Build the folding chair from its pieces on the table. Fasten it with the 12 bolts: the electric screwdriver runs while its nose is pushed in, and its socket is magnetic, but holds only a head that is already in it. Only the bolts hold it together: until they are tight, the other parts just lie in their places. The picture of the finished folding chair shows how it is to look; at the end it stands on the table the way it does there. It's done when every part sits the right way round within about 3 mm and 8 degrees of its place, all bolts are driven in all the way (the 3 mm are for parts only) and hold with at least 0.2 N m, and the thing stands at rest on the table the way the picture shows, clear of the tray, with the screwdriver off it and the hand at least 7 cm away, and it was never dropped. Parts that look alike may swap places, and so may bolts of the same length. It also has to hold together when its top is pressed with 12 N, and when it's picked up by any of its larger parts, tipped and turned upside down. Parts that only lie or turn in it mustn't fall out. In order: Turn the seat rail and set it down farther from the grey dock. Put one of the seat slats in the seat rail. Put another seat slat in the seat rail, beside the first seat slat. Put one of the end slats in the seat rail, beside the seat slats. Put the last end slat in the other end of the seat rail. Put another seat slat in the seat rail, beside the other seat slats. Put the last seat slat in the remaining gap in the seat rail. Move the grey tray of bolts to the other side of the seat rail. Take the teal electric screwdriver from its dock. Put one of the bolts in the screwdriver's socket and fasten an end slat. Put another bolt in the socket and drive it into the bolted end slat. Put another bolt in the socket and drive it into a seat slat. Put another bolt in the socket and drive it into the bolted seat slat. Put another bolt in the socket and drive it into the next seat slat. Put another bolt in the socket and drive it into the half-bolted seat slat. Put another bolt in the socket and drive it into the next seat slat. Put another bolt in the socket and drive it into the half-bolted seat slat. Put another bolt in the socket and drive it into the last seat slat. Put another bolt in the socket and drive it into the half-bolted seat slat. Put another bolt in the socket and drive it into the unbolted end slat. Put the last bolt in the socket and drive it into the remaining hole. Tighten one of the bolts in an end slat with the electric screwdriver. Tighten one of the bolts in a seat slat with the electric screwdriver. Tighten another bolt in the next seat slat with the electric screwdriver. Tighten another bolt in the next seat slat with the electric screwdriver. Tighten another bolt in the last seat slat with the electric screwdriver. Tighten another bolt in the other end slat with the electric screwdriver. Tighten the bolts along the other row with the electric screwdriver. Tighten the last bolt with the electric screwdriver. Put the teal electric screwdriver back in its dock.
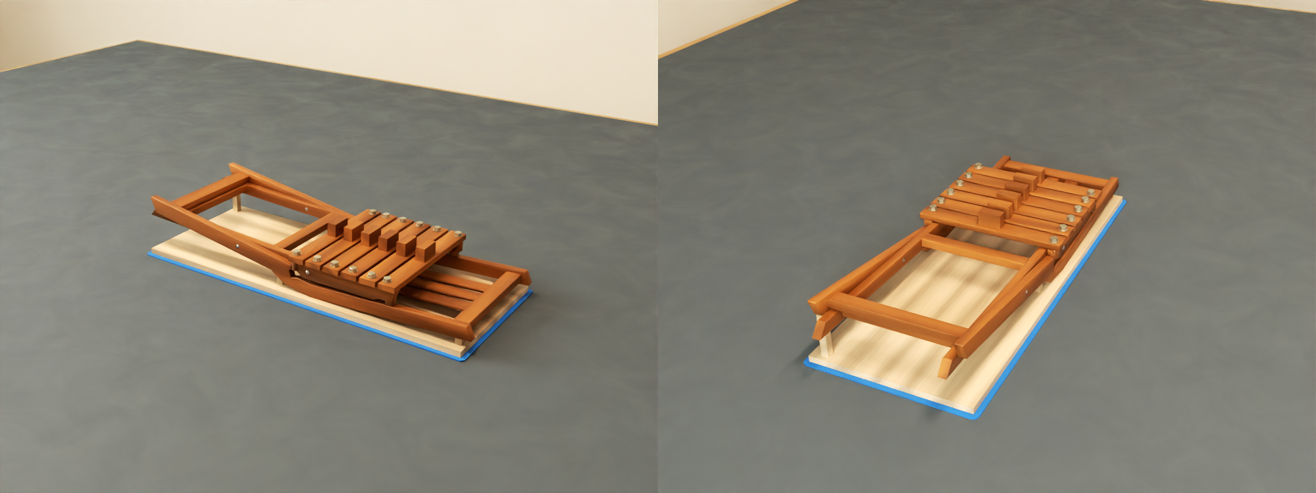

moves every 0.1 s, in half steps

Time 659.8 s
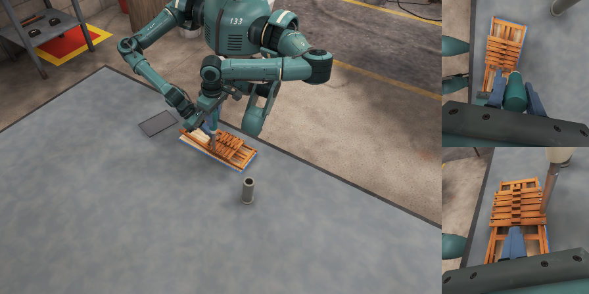C550 R494726456567568469459500409000e408673527 L494688440501600500444501417034e569630436

hold
L503496496
L505498495
L512502490
L514504488
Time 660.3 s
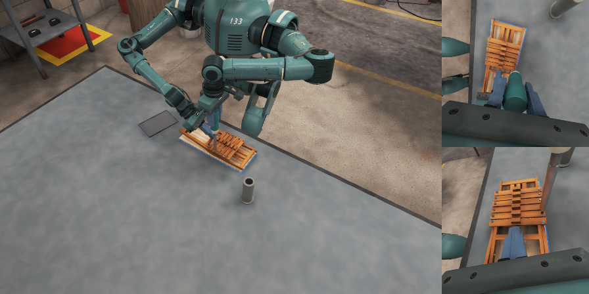C550 R494726456567568469459500409000e408673527 L496688438501600500444501417034e570630436

L514504490
L509502493
L505502497
L500504500
L500506500
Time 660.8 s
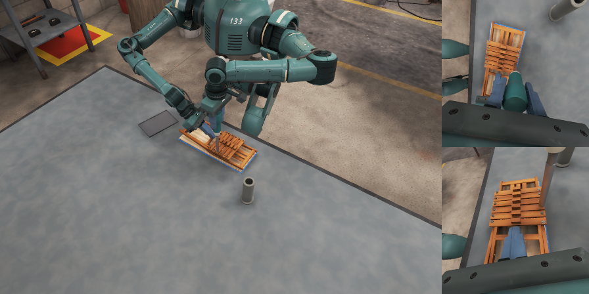C550 R494726456567568469459499409000e408673527 L497689437501600500444501417034e572631436

L500506500
hold
hold
hold
hold
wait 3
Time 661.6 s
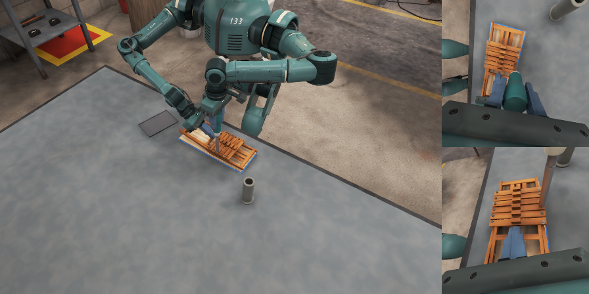C550 R494726456567568469459499409000e408673527 L497689437501600500444500417034e572631436

L500504500
L500506500
L500510498
L500510498
L500510498
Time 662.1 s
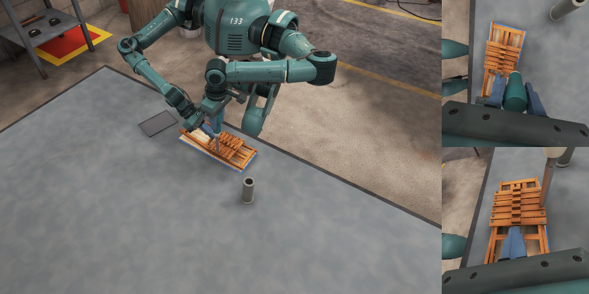C550 R494726456567568469459499409000e408673527 L497690437501600500444501417034e572631436

L500510500
L500508500
L500510500
hold
hold
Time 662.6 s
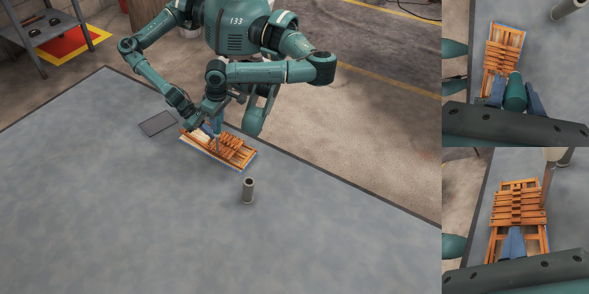C550 R494726456567568469459499409000e408673527 L497691437501600500445500416034e572631436

hold
hold
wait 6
L500504498
L500502498
L500500498
